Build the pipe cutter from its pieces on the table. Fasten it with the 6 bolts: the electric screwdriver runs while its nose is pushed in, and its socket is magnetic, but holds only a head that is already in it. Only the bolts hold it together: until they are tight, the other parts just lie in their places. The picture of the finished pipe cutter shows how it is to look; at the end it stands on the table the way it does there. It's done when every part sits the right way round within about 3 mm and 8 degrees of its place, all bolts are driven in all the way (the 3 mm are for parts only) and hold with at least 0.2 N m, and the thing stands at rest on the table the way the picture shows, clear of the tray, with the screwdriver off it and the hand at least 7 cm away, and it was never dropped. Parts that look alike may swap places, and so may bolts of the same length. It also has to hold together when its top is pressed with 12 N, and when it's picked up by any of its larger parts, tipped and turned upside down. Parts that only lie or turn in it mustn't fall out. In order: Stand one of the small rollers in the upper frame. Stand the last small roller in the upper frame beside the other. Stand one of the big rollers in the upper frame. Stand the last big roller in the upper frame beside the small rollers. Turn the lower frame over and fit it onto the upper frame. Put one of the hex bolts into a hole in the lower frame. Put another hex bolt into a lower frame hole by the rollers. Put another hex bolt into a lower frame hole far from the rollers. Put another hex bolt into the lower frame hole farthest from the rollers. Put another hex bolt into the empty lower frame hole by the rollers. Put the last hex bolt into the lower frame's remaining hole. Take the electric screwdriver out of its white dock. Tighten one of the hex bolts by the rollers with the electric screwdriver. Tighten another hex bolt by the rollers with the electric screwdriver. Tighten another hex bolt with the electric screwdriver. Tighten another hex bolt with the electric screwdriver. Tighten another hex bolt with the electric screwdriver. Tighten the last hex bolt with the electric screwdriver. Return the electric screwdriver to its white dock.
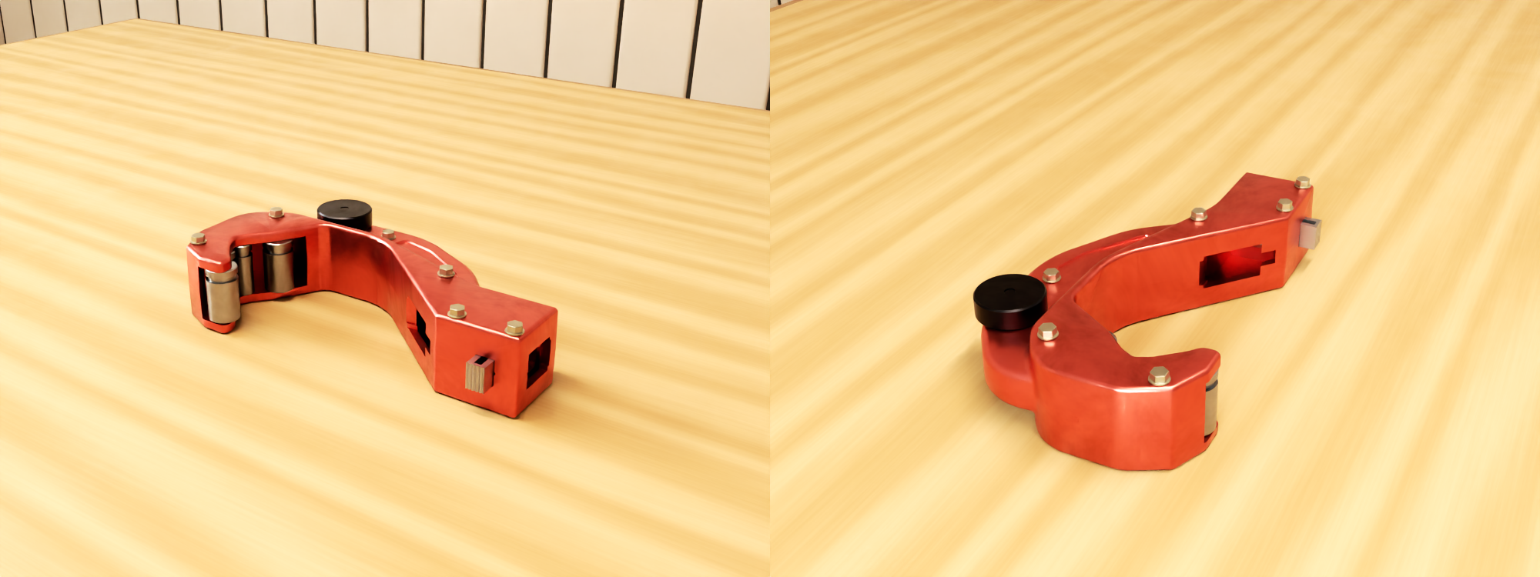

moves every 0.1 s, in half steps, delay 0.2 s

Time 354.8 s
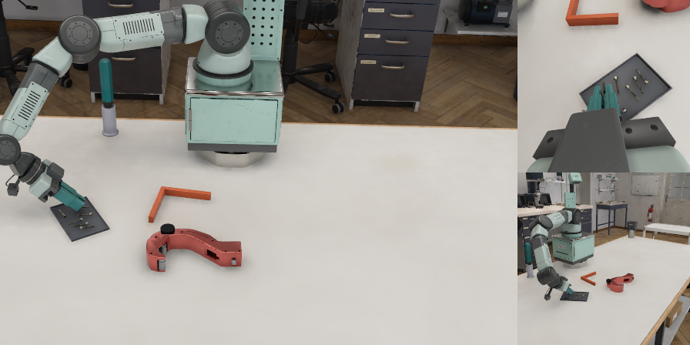C534 R406768604571570508512500401009e402679654

R526438491498500518500
R546438481496500529500
R565444473495500540500
R576450470493502547500
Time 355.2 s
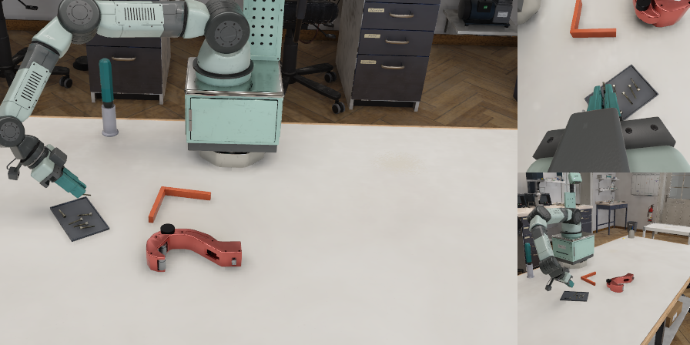C534 R408757602566575508511500401009e402665656

R582456468494502549500
R584464468494500549500
R583470466494500553500
R582478468494502553500e638404416
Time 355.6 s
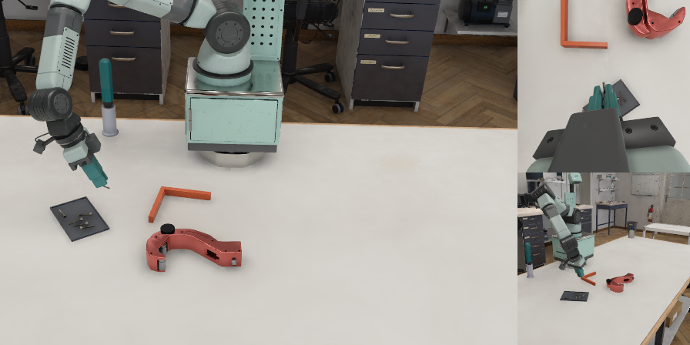C534 R424746596537593504510500401009e413636653

R586484467494502553500e650428414
R585498471496502553500e646458416
R588508473495500551500e640486416
R585516471495502551500e633510416
